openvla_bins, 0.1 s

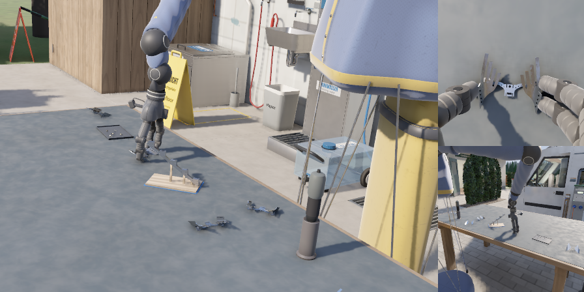R -242 12 1857, -21 93 31, 25 -26 93, 77, tips 0 -53 177, 15 45 178, -15 48 178. Base. Camera 657, 8 -94 -32

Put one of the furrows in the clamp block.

128 123 126 128 128 128 104 128 132 127 128 125 127 128 125 127 128 128 128
